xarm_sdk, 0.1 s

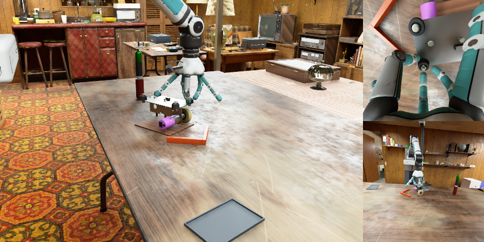R 710 158 116, -1 1 -100, 58 81 0, 38, tips 0 -27 146, 113 -36 129, 16 21 147, -16 22 147, -113 -37 129. Base. Camera 230 -858 437, 38 86 -35, 92 -40 0
arm.set_servo_cartesian([710.0, 158.2, 116.1, 179.9, -0.5, 144.3])
arm.set_gripper_position(203)
arm.move_thumb(0.0, -26.9, 146.4)
arm.move_index(112.9, -36.5, 128.9)
arm.move_middle(16.1, 21.5, 146.5)
arm.move_ring(-16.0, 21.6, 146.5)
arm.move_little(-112.8, -36.6, 129.3)
base.move(0.0, 0.0, 0.0)

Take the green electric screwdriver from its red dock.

arm.set_servo_cartesian([709.8, 158.6, 120.8, 179.9, -0.5, 144.3])
arm.set_gripper_position(204)
arm.move_thumb(0.0, -27.0, 146.4)
arm.move_index(113.0, -36.4, 128.8)
arm.move_middle(16.1, 21.7, 146.5)
arm.move_ring(-15.3, 21.9, 146.5)
arm.move_little(-112.2, -36.2, 129.1)
